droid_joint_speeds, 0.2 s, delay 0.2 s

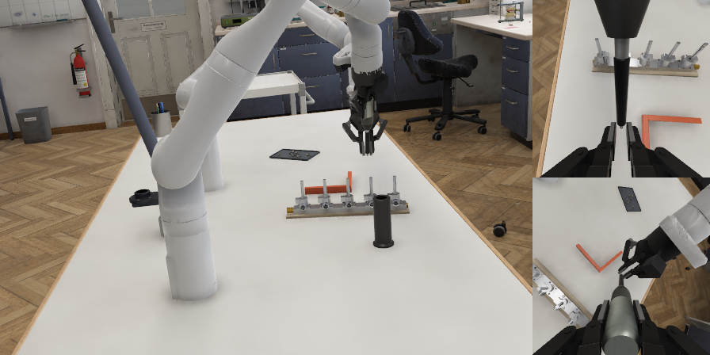R joints 3 38 -46 82 6 46 89, 514 73 258, 6 51 -86, 76 54 37, 32. L joints -35 57 -60 95 20 49 75, 528 182 120, -6 -52 -85, -99 12 0, 14. Camera 217 -1520 623, 1 95 -31, 99 -4 -10

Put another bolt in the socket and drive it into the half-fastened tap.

[0.03, -0.17, 0.04, -0.01, 0.02, 0.24, -0.11, 0.74, -0.14, -0.19, 0.01, 0.13, -0.07, -0.08, -0.17, 0.84]
